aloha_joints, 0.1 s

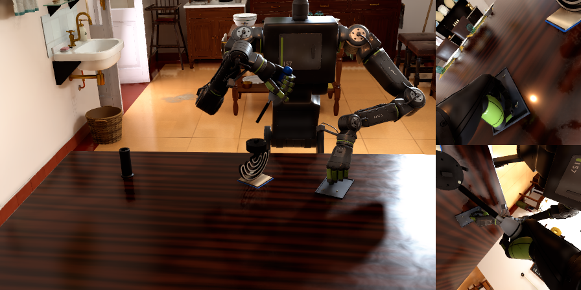R joints 51 23 -23 107 94 -98 -124, 453 -40 328, 52 71 -46, -84 36 -40, 0, tips 35 63 103, 20 37 69, 5 35 69, -9 31 65, -22 30 63. L joints 32 41 -64 109 21 -59 40, 436 117 -2, 1 3 -100, -90 43 0, 0, tips 18 -40 105, 19 -54 106, 6 -44 67, -10 -42 59, -21 -40 54. Torso joints 433. Base. Camera 1986 -103 828, -91 -11 -40, -11 99 -4
[0.555, 0.708, -1.115, 1.900, 0.372, -1.024, 0.698, 0.00, 0.018, -0.040, 0.105, 0.019, -0.054, 0.106, 0.006, -0.044, 0.067, -0.010, -0.042, 0.059, -0.021, -0.040, 0.054, 0.893, 0.407, -0.410, 1.861, 1.635, -1.712, -2.166, 0.00, 0.035, 0.063, 0.103, 0.020, 0.037, 0.069, 0.005, 0.035, 0.069, -0.009, 0.031, 0.065, -0.022, 0.030, 0.063, 0.433, 0.000, 0.000, 0.000]

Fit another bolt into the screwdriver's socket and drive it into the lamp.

[0.555, 0.707, -1.116, 1.899, 0.371, -1.024, 0.698, 0.00, 0.018, -0.041, 0.105, 0.019, -0.054, 0.106, 0.006, -0.044, 0.067, -0.010, -0.041, 0.059, -0.021, -0.040, 0.053, 0.897, 0.407, -0.412, 1.860, 1.636, -1.715, -2.160, 0.00, 0.034, 0.065, 0.102, 0.022, 0.044, 0.055, 0.005, 0.045, 0.056, -0.010, 0.042, 0.055, -0.022, 0.039, 0.047, 0.433, 0.000, 0.000, 0.000]
